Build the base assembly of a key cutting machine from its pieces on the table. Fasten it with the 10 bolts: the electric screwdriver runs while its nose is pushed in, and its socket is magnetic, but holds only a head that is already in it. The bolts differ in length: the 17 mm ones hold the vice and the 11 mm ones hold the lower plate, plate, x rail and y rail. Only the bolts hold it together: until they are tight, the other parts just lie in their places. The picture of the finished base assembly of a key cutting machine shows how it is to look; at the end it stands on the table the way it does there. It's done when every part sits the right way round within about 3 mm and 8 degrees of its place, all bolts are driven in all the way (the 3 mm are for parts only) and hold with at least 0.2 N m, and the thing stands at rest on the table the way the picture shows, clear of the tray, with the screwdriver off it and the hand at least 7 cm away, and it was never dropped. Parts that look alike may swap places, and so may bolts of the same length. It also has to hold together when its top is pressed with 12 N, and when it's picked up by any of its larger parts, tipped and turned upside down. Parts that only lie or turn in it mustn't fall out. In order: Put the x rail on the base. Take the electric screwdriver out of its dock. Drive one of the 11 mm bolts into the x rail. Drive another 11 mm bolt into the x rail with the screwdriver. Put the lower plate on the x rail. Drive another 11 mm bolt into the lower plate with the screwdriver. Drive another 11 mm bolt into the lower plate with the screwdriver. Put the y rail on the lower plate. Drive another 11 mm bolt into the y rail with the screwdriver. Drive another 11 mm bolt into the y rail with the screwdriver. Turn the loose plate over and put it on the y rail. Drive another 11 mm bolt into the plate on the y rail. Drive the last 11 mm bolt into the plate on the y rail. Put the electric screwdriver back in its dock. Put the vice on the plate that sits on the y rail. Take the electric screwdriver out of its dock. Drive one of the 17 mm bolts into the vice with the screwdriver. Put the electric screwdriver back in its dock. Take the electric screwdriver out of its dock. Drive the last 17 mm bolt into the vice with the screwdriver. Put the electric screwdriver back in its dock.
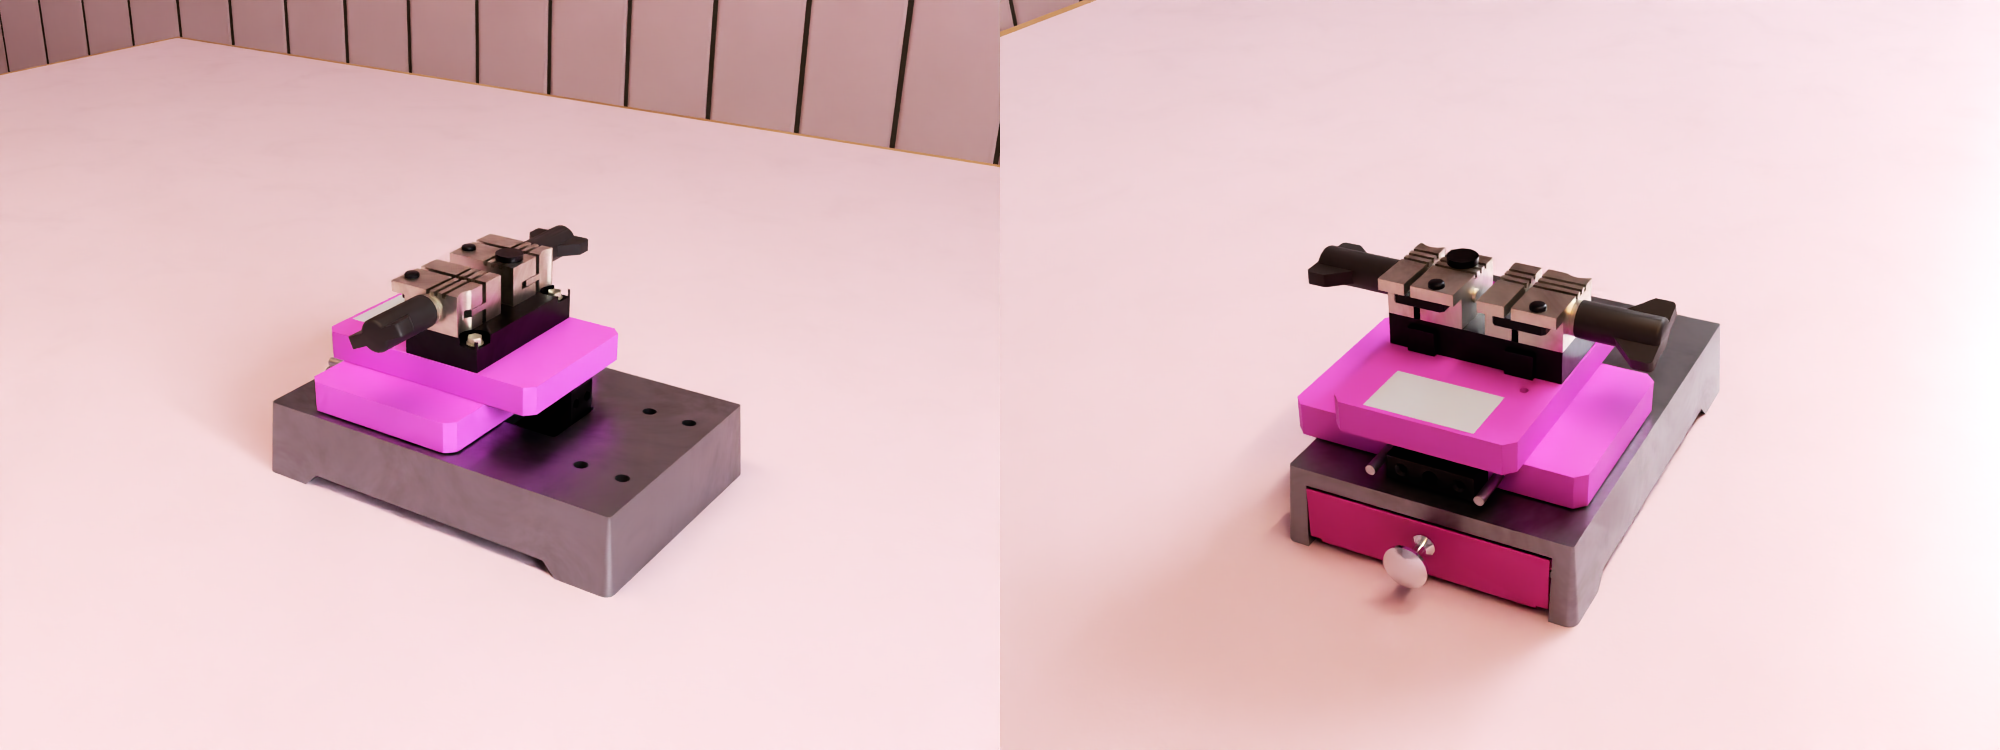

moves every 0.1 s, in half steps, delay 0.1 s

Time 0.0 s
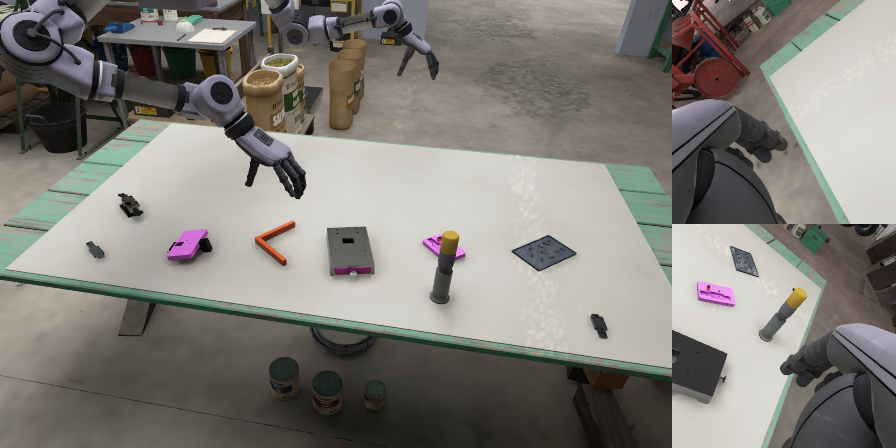C536 R467638479500600500598500482096t515488623i526605624m505606625r484606622l460602603e368563464 L570638669500600500402500518096t515512623i526395624m505394625r484394622l460398603e466602669

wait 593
B500500499
B497500492
B491500480
B484499465
B478499451
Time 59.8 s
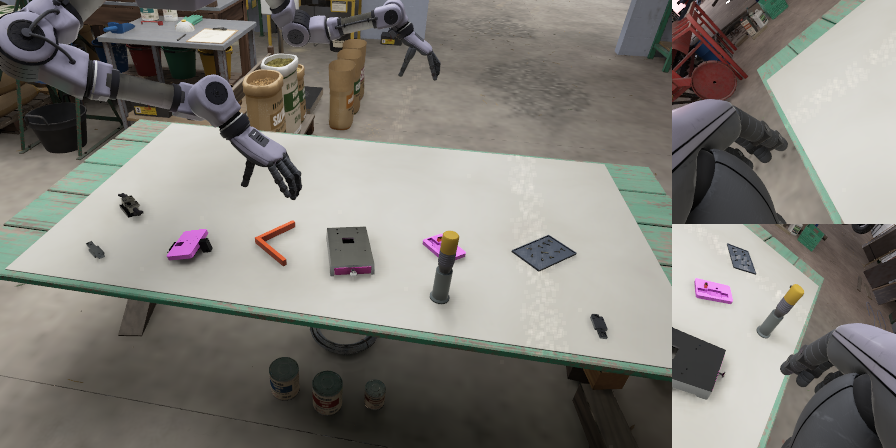C536 R463638477500600500598500479096t515488623i526605624m505606625r484606622l460602603e363563465 L571638665500600500402500521096t515512623i526395624m505394625r484394622l460398603e467602668

B474500440
B471500433
B468500428
B468500427
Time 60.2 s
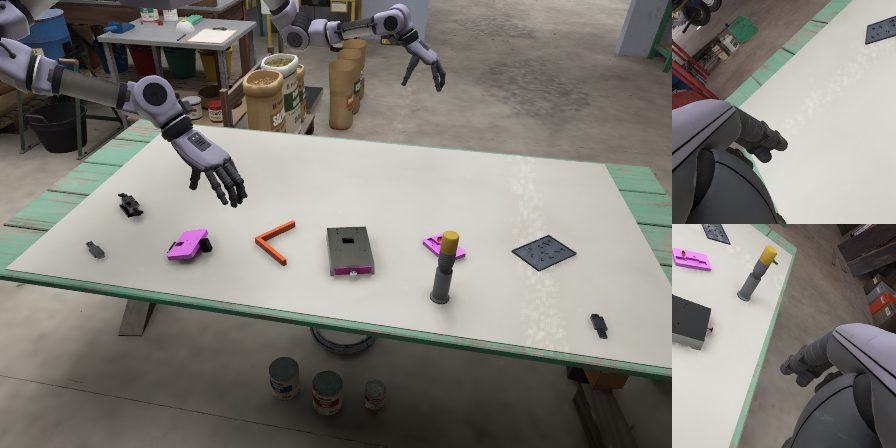C536 R432638471500600500593500463096t515488623i526605624m505606625r484606622l460602603e331563476 L570638638500600500407500537096t515512623i526395624m505394625r484394622l460398603e469602658

B468501428
B471501433
B475500442
B480500453
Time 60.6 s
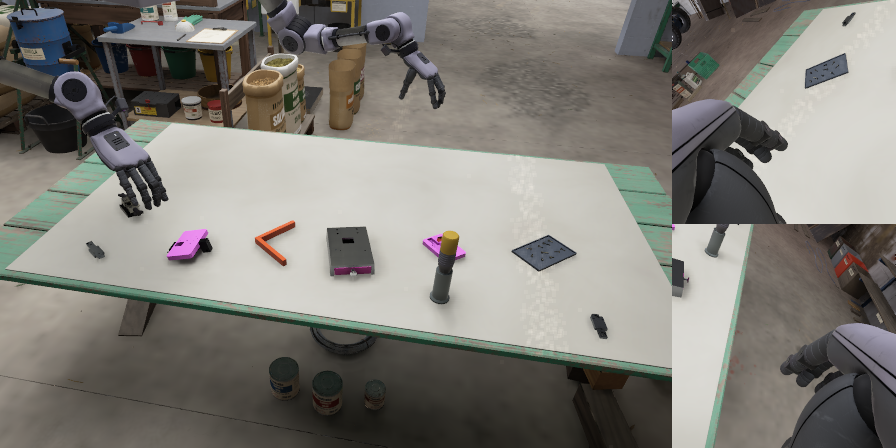C536 R392638472500600500583500444096t515488623i526605624m505606625r484606622l460602603e295563498 L562638605500600500417499556096t515512623i526395624m505394625r484394622l460398603e468602647

B485500466
B491500480
hold
hold
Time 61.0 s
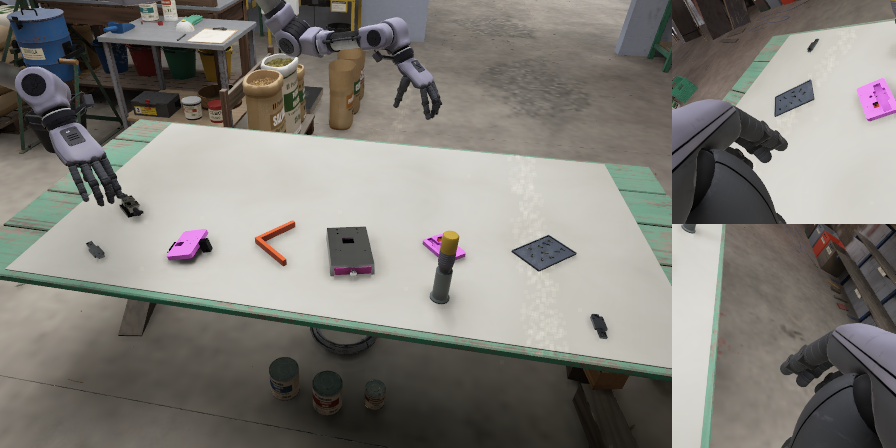C536 R372638475500600500576500435096t515488623i526605624m505606625r484606622l460602603e279563512 L556638589500600500424500565096t515512623i526395624m505394625r484394622l460398603e467602641

hold
hold
hold
hold
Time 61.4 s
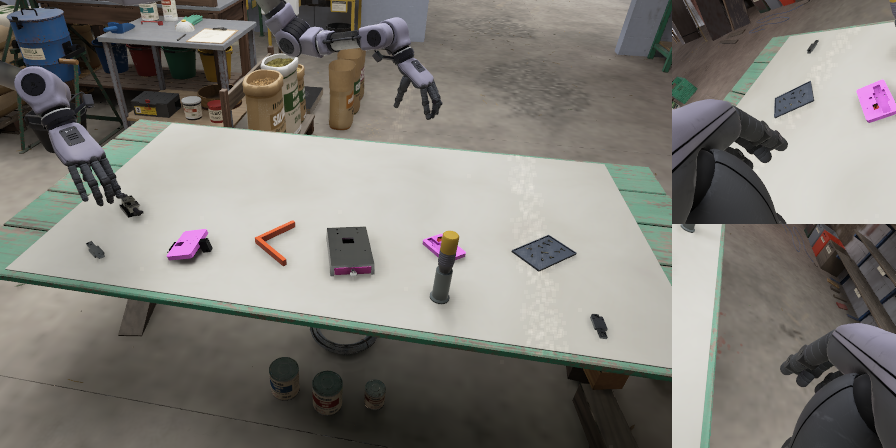C536 R373638475500600500576500435096t515488623i526605624m505606625r484606622l460602603e279563511 L556638589500600500424500565096t515512623i526395624m505394625r484394622l460398603e467602641

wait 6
R500502500e500502500 L500502500
R500514500e500514500 L500514500e500514500
R500530500e500530500 L500530500e500530500
R500542500e500542498 L498542500e500544500
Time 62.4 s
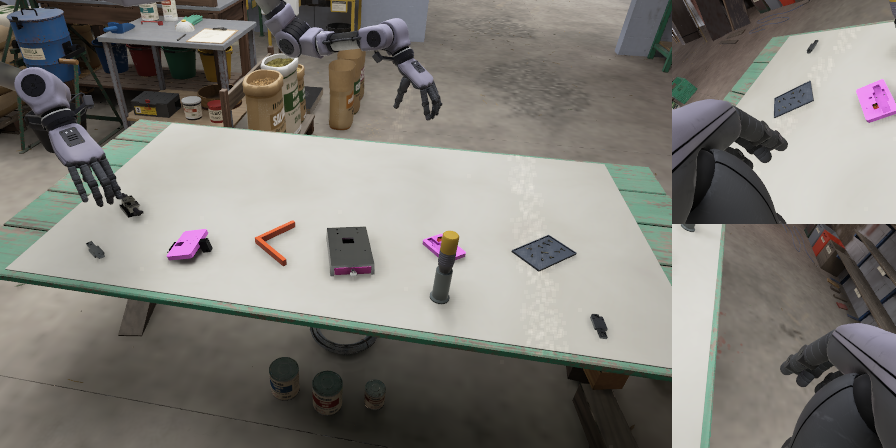C536 R373639475500600500576500435096t515488623i526605624m505606625r484606622l460602603e279564512 L557639589500600500424500565096t515512623i526395624m505394625r484394622l460398603e467603641

R502544500e501544498 L500544500e500546500
R502538500e500538498 L500538500e500540500
R500524500e500524498 L500522500
hold
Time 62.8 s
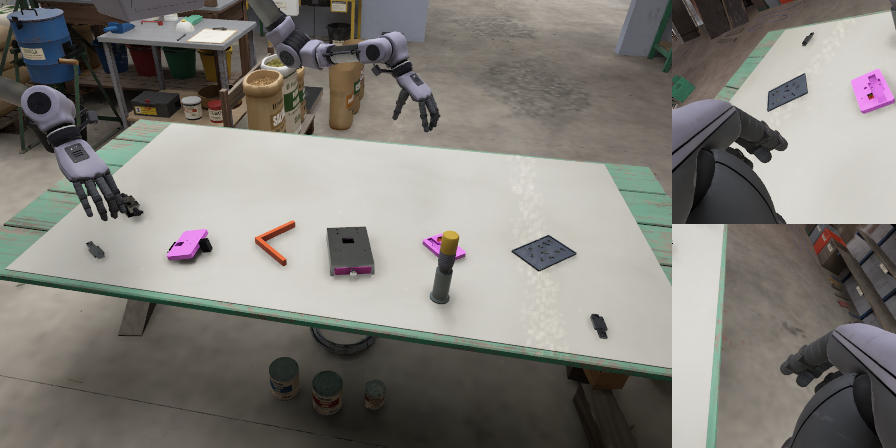C536 R373648475500600500576500435096t515488623i526605624m505606625r484606622l460602603e279573511 L556649589500600500424500565096t515512623i526395624m505394625r484394622l460398603e467612641

R500500500
hold
L500502500
hold
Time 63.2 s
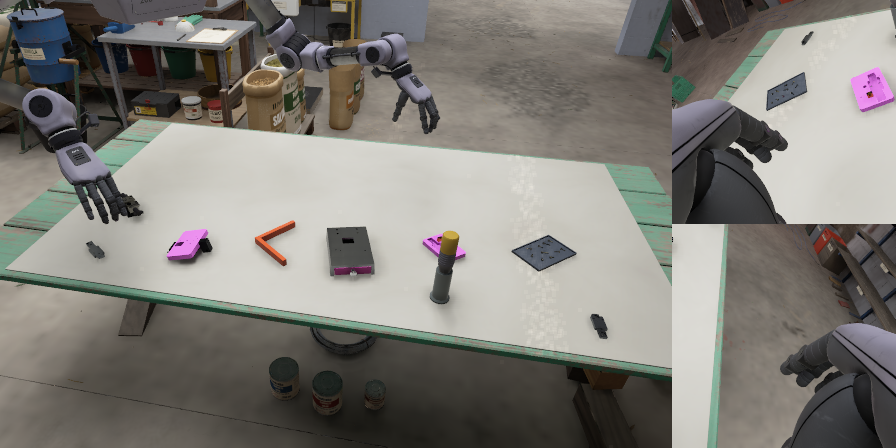C536 R373649475500600500576500435096t515488623i526605624m505606625r484606622l460602603e279574512 L556649589500600500424500565096t515512623i526395624m505394625r484394622l460398603e467613641

hold
hold
Rm500496500
Rm500476497r501484501l501495502
Rm500449480r504456492l506472506
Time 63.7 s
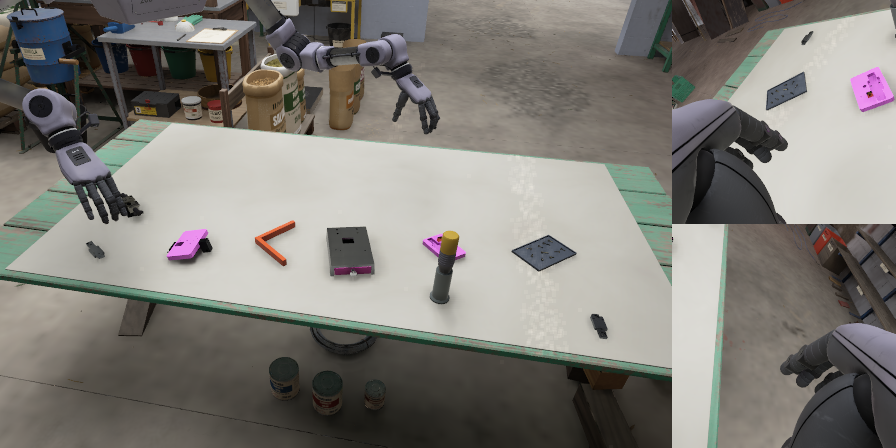C536 R373649475500600500576500435096t515488623i526605624m505604625r484606622l460602603e279574512 L556649589500600500424500565096t515512623i526395624m505394625r484394622l460398603e467613641

Ri500499500m500445456r505438465l512443490
Rm500465456r503452448l511442461
Rm500488473r501478457l506467454
Rm500497492l501493469
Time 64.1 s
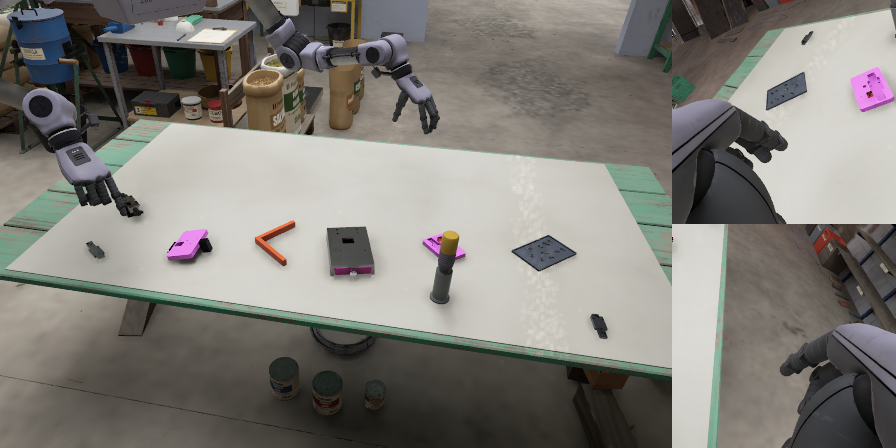C536 R373649475500600500576500435072t515488623i526604625m505545581r489540580l473538582e279574512 L556649589500600500424500565096t515512623i526395624m505394625r484394622l460398603e467613641

Rm500499495r500500492l499502488
Rr500501496l500500495
hold
hold
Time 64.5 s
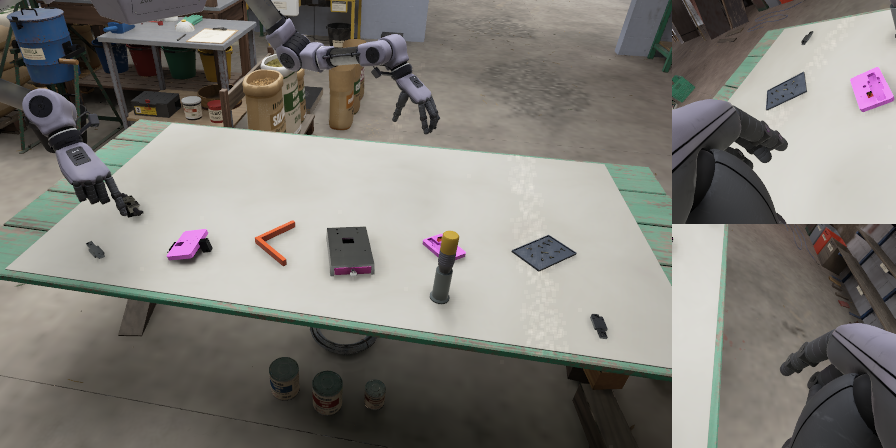C536 R373649475500600500576500435071t515488623i526604624m505544574r489540566l473538560e279574512 L556649589500600500424500565096t515512623i526395624m505394625r484394622l460398603e467613641

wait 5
R499502502500502500500t500503501i499493501 L496502501500502500500
R495506505500508500500t500506501i499489501 L485504499498504500500
R488514511500518500500t500509501i499488501 L469508501498510499500
R481524515500530500500t500510501i499489497 L453514503496516499500
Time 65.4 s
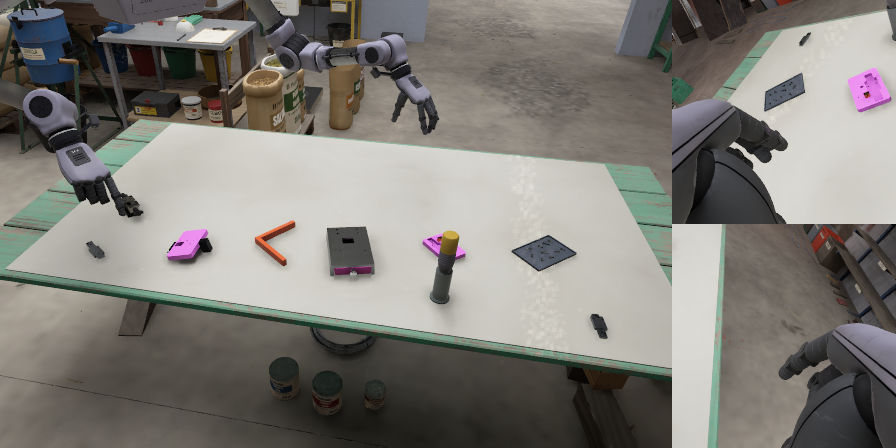C536 R372650475500600500574500433065t515490624i525598625m505544574r489540566l473537559e279577515 L555650589500600499425500566096t515512623i526395624m505394625r484394622l460398603e466614642

R476532522500540500500t500510499i499489492 L437520502496522499500
R471540527498548500500t500511494i499490488 L422524502494528499500
R468544530499552502500t500511489i499491487 L414526499491530498500
R466546532500554502500t500511486i499491492 L407526499491532498500
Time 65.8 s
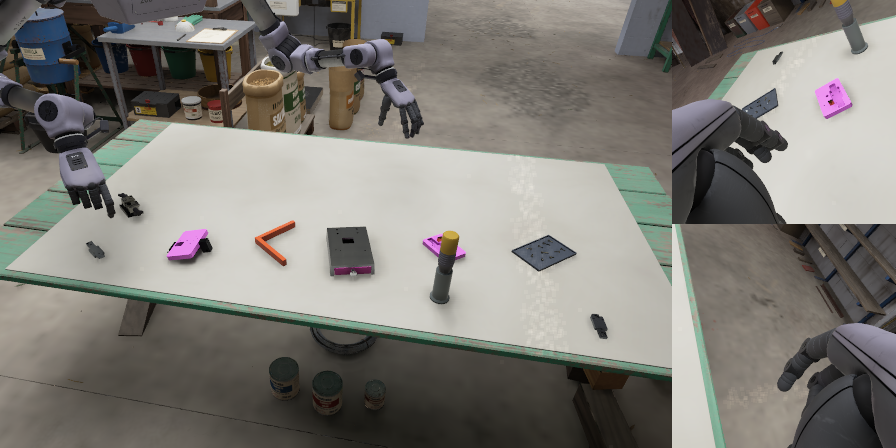C536 R367656479500600500553500415043t515504623i524582618m505544574r489540566l473537559e282597538 L542654589501600496436504577096t515512623i526395624m505394625r484394622l460398603e458618651

R466544530500556500500t500510489i500496496 L407526497493532497500
R467544528498556500500t500507494i500497499 L411526496493532497500
R468546530499554502500i500498500 L411526496491532498500
R466548532499554502500t500503499 L411524498491532498500
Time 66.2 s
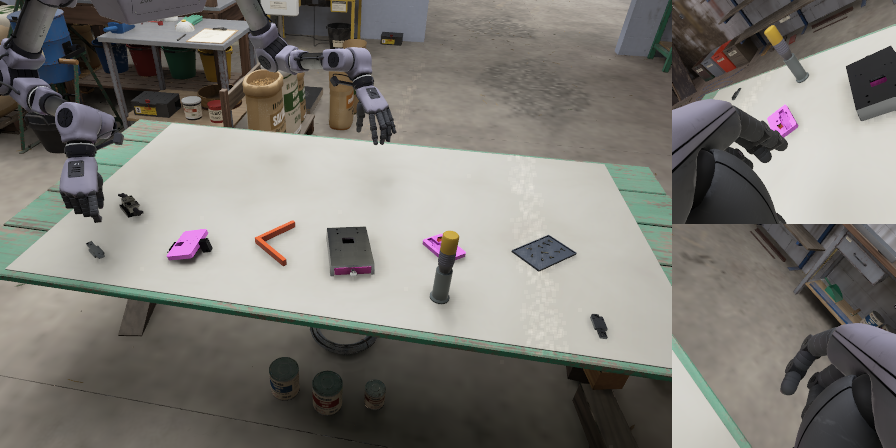C536 R360666486500600500515500401027t515517609i523574610m505544574r489540566l473537559e293609562 L522659588502600491456509589096t515512623i526395624m505394625r484394622l460398603e446621661

R466546530499554502500t500505499i500498499r500500499 L415524497493530497500
R466544529498554500500t501508499i500494498m500500497r500500497l500500498 L425522497493526496500
R466544530498554500500t500501500i500499500m500500501r500499500l500501500 L444516499493520497500
R466544532500554500500t500498501i500501501m500500501r500500501l500500501 L463510500496514499500
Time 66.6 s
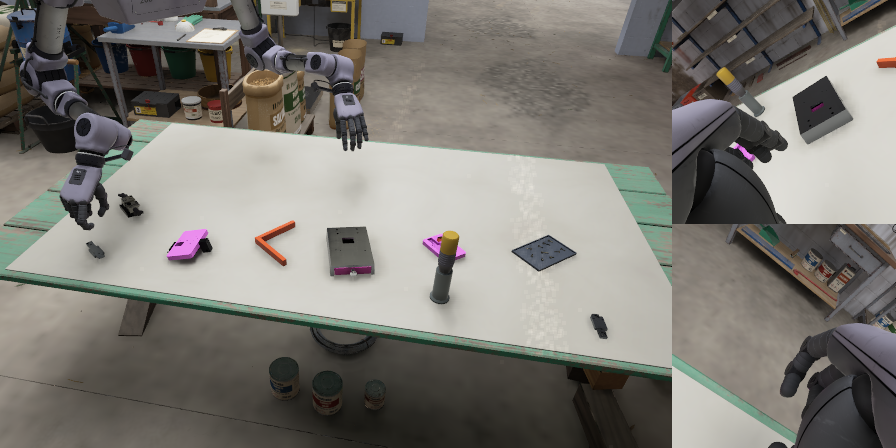C536 R353676493499600499474499403020t516523608i523571609m505544574r489540565l473537559e303614575 L505664587503599485477516596096t515512623i526395624m505394625r484394622l460398603e436622668

R470544531500554500500l500500501 L480506501
R468544530499556502500
R469542528499552502500 L498500499500502500500
R473540525500546500500
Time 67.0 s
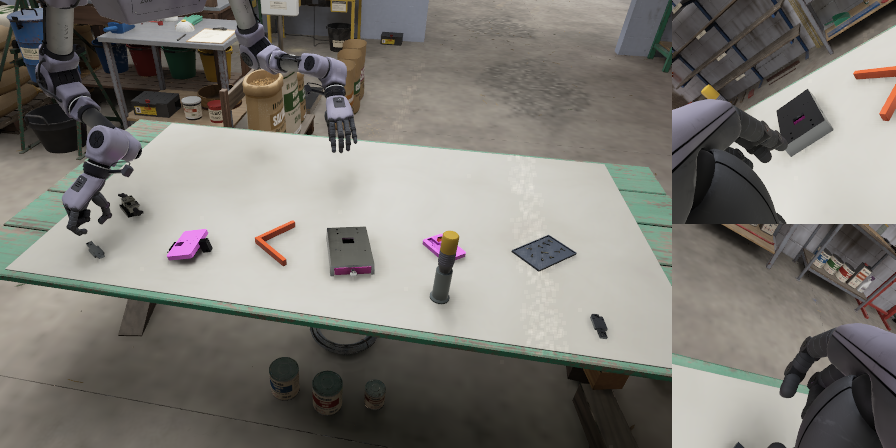C536 R345686500499600499437499422022t516521609i523572610m505544575r489540566l473538560e310616580 L499666587503598483483518597096t515512623i526395624m505394625r484394622l460398603e432622670

R477532518500536500500
R484520512500524500500
R492510508500514502500
hold
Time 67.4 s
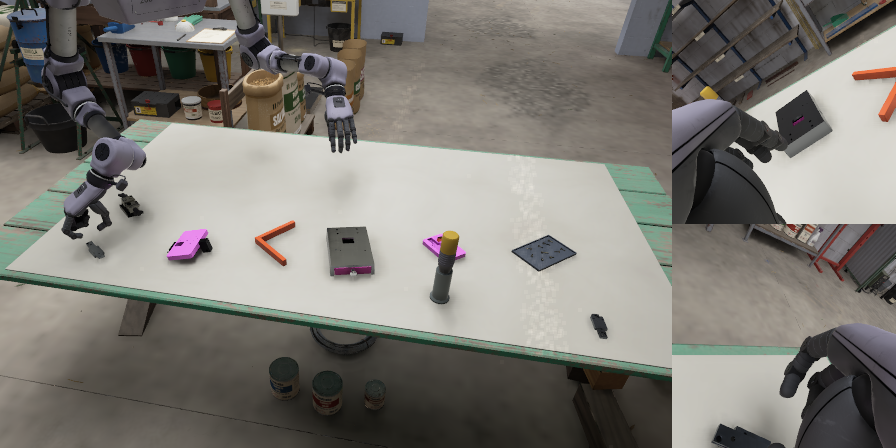C536 R341692504499600499418498442022t516521609i523572610m505544575r489540566l473538559e313618579 L499665587503598483484518597096t515512623i526395624m505394625r484394622l460398603e433622669

R500502500
hold
hold
hold
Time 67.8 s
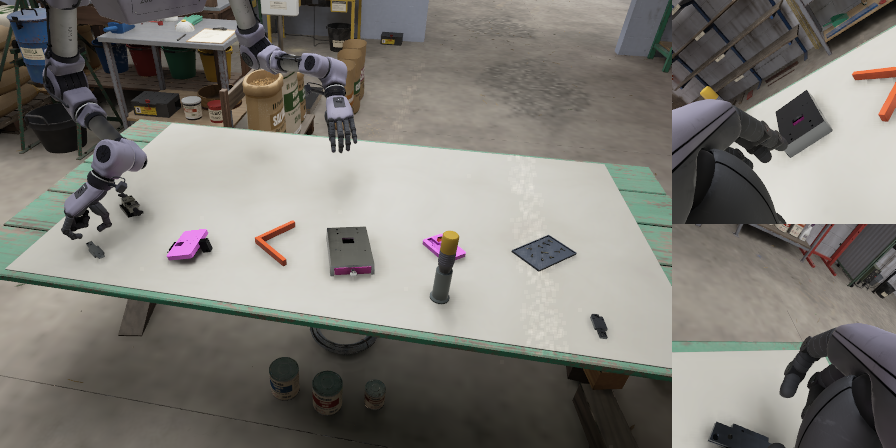C536 R340693504498600499417498444022t516521609i523572610m505544575r489540566l473538559e313618579 L499665587503598483484518597096t515512623i526395624m505394625r484394622l460398603e433622670

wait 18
R500502500
R502506500
R503514497501500498500
R505526497
R505536495501500498500
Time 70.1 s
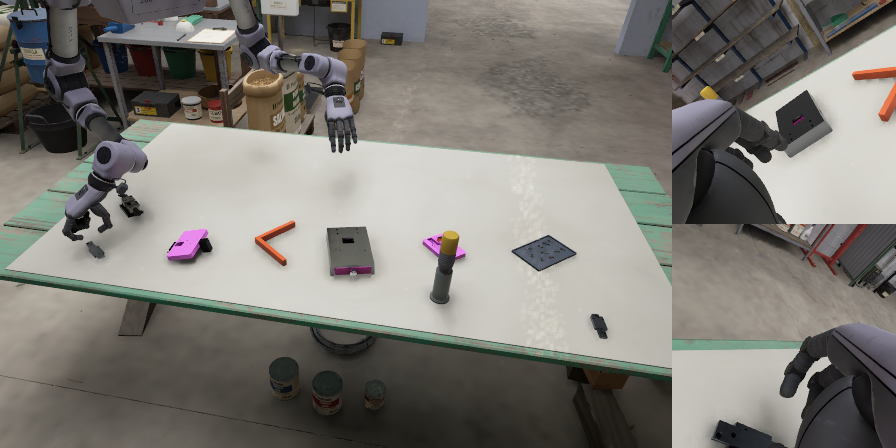C536 R341695504499600499417499444022t516521609i523572610m505544575r489540566l473538559e314618578 L499665587503598483484518597096t515512623i526395624m505394625r484394622l460398603e433622670

R505542497
R505542495501500498500
R503536497
R501530498
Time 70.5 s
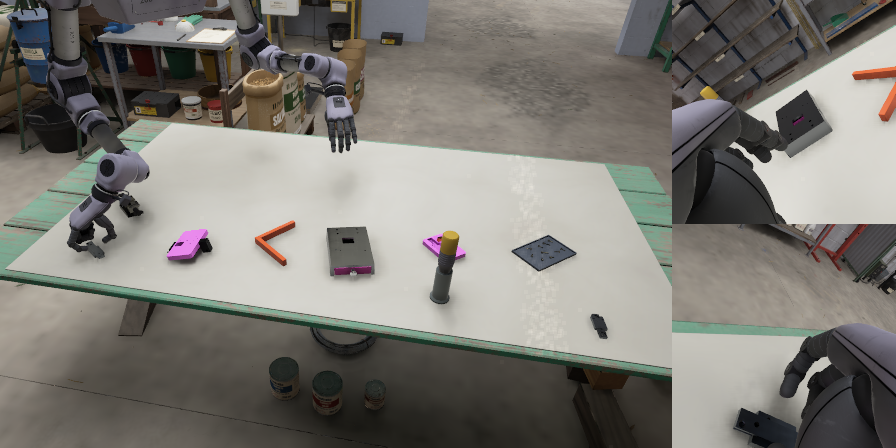C536 R342703503500600500417500444022t516521609i523572610m505544575r489540566l473538559e317620575 L499665587503598483484518597096t515512623i526395624m505394625r484394622l460398603e433622669

R501522498
R500516500
R500510500
R502506500
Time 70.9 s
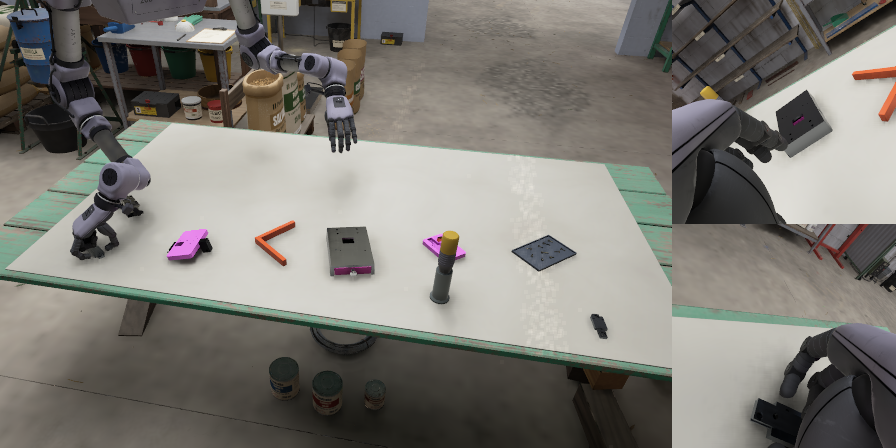C536 R342709503500600501417501444022t516521609i523572610m505544575r489540566l473538559e319622573 L499665587503598483484518597096t515512623i526395624m505394625r484394622l460398603e433622669

hold
R500502500
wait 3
Rt500501500
Rt500504500i500496500
Rt500504499i500498499m500500499
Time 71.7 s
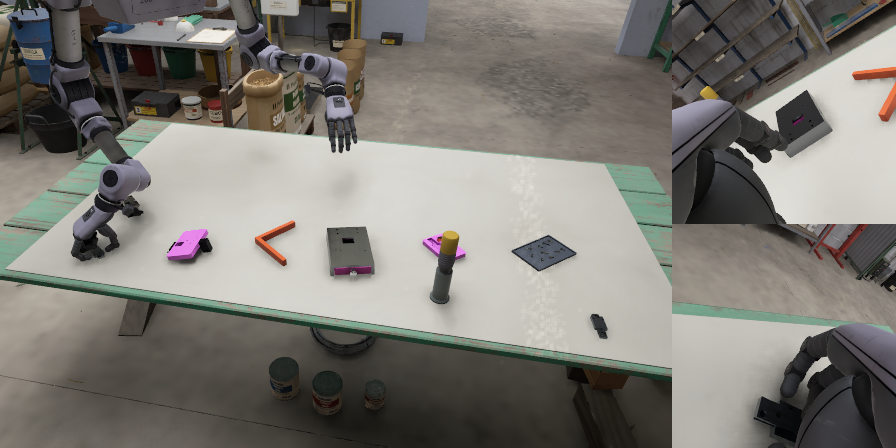C536 R342709503501600500417501444022t516521609i523572609m505544575r489540566l473538559e319622573 L499665587503598483484518597096t515512623i526395624m505394625r484394622l460398603e433622670

Rt500506498i499495498m500500497r500500497l500500498
Rt501508498i500493498
R500502500m500500497r500500497l500500497
Rt501505499i500495499m500500497r500500497
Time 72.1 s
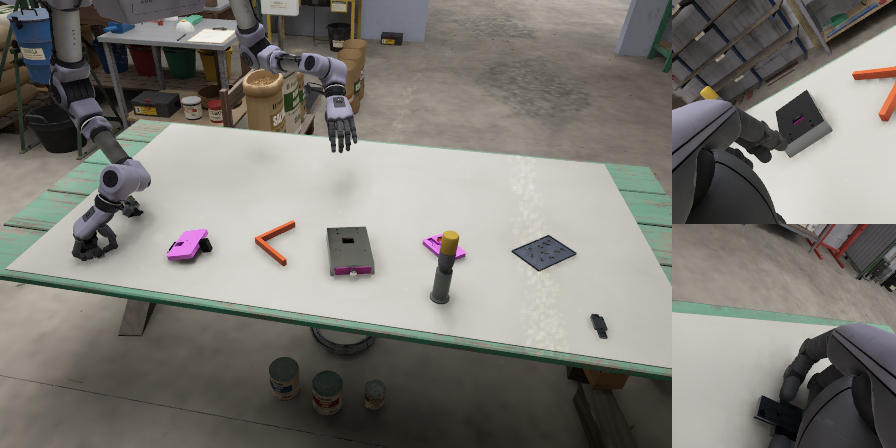C536 R342709503500600501417501444013t516527607i523566608m505544572r489540564l473538558e319622573 L499665587503598483484518597096t515512623i526395624m505394625r484394622l460398603e433622670

R500502500t500505499i500496499m500500497r500500497l500500498
Rt500504499m500500497r500500497l500500498
Rt500503500i500498500m500500497r500500497l500500498
R500504500t500501500i500499500m500500497l500500498
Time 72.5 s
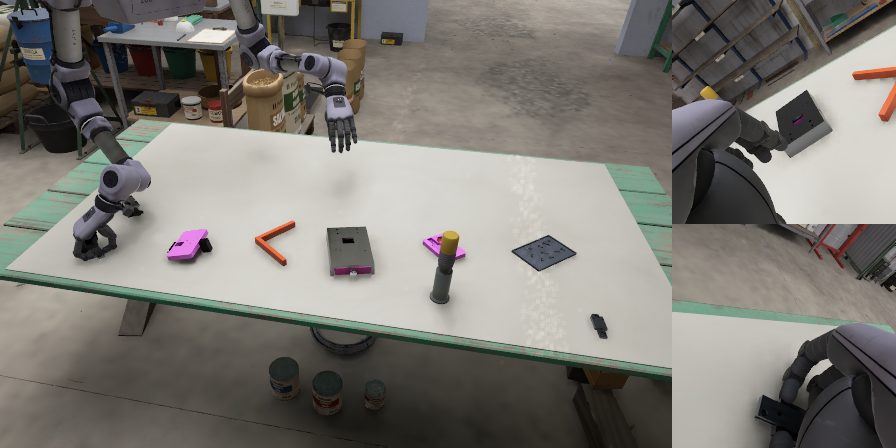C536 R342710503500600500417501444010t516529607i523565608m505544569r489540560l473538555e319622573 L499665587503598483484518597096t515512623i526395624m505394625r484394622l460398603e433622670

Rt500500501i500500501m500500497r500501498l500501498
R500502500m500500499r500502500l500501499
Rt501503500i500497500m500500501l500501500
Rt501506498i499494498m500501500r500501500l500501500
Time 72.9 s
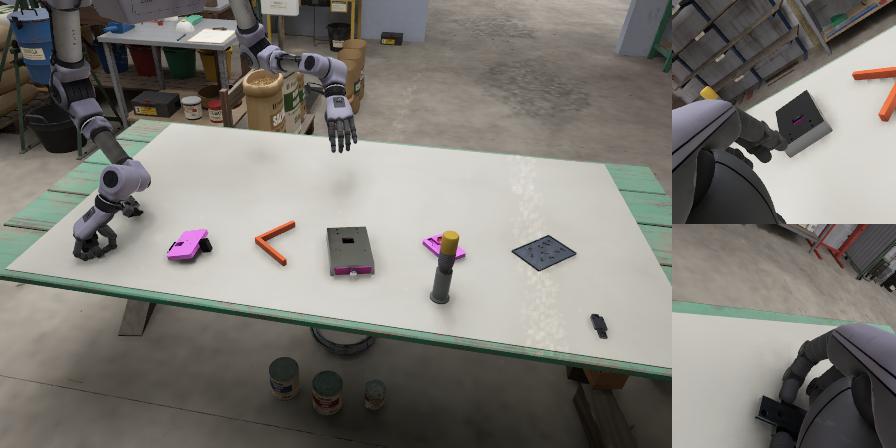C536 R342710503500600500417501444011t515528608i523565608m505544565r488542558l473538553e319622573 L499665587503598483484518597096t515512623i526395624m505394625r484394622l460398603e433622670

Rm500501499r500501499l500501499
Rt501508498i499493498m500501498r500501498l500501498
Rm500500498
Rm500500498
Rr500500499
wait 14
Rt502508498
hold
R500502500
hold
Ri500493497
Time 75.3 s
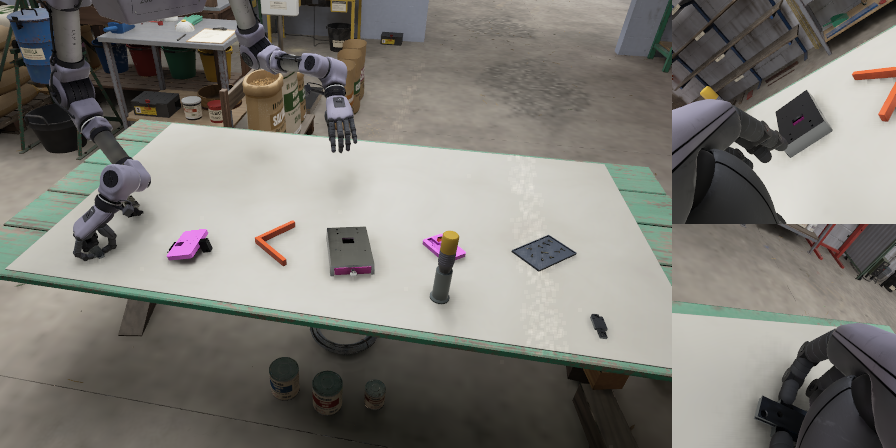C536 R342709503500600500417501444011t515529608i523565609m505545563r488543556l472540551e319622573 L499665587503598483484518597096t515512623i526395624m505394625r484394622l460398603e433622670

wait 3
Lm500505500r500501500
Lm500529496r502518501l501505503
Lm500553477r504548490l507532506
Li500501500m500553460r505562461l512559488
Lm500532455r503544449l511556462
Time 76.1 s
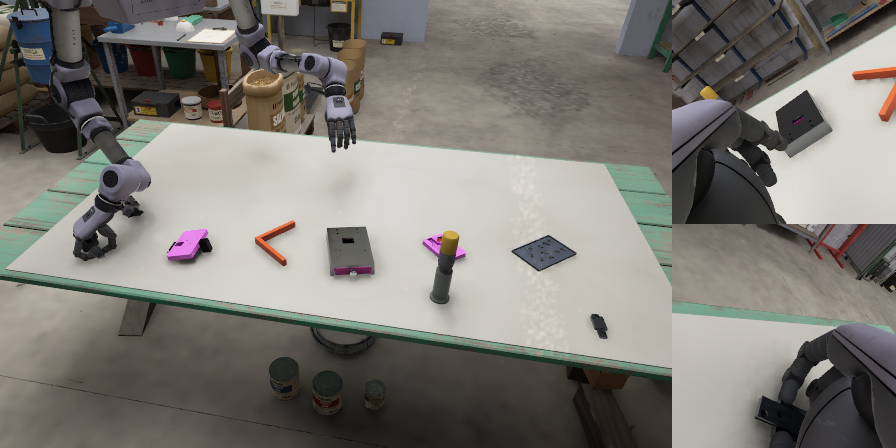C536 R342709503500600500417501444011t515529608i523565609m505545563r488543556l472540551e319622573 L499665587503598483484518597081t515512623i526395624m505436613r487429618l465418610e433622670

Lr501518461l505530452
Lm500501489r500502480l501506468
Lm500500497r500500492l500500490
Lr500500495l500500497
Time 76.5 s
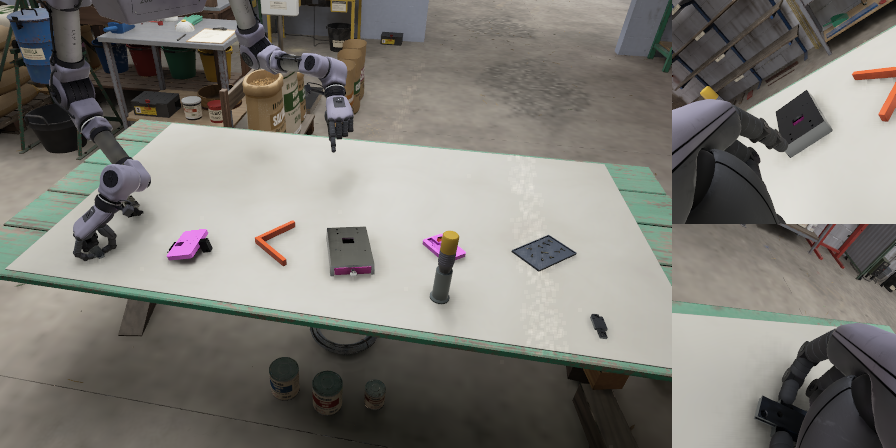C536 R342709503500600500417501444011t515529608i523565609m505545563r488543556l472540551e319622573 L499665587503598483484518597071t515512623i526396624m505456576r489460569l473462562e433622670

Ll500500498
hold
hold
hold
hold
hold
Rt502507498
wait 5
L500500500500498502500t500499500i499505501
R500500500 L497502495497496505500t500496501i499509501
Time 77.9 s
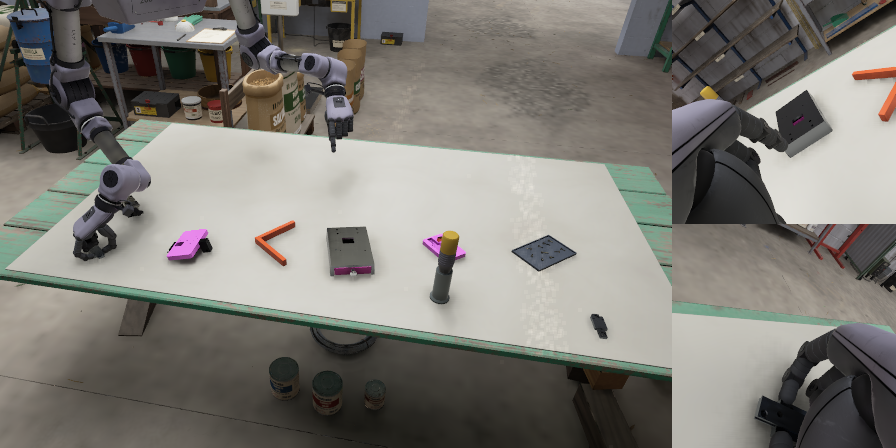C536 R342709503500600500417501444011t515529608i523565609m505545563r488543556l472540551e319622573 L499665587503598483484517597071t515512623i526396625m505456575r489460566l473463559e433622670

R500494500 L491504488490494510500t500492501i499511501
R500480500 L482508475483486522500t500490501i499511499
R502466501t501508498i499492496 L475512463477480534500t500489500i499511494
R508452500501498498500 L468514452473476543500t500490497i499511490
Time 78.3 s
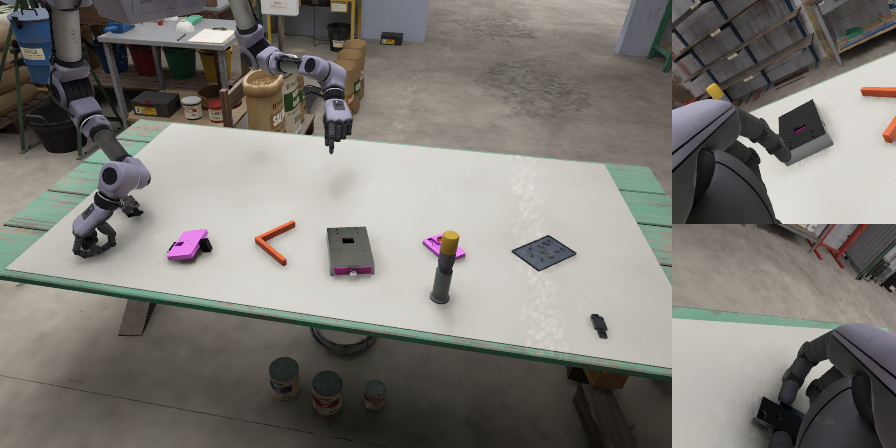C536 R342707503501600501417501444011t516529608i522564609m505545563r488543556l472540551e318621574 L496667583492596474474523594055t515503624i524410625m505456575r489460566l473463559e432622669

R517442502505494495500 L465514445470472550500t500489492i499510487
R534444504510486491500 L462514441469472552500t500489488i499509490
R551454507515480486500t502509496 L462516441471474554500t500490487
R566468509518474479500 L462516443474476557500t500490491
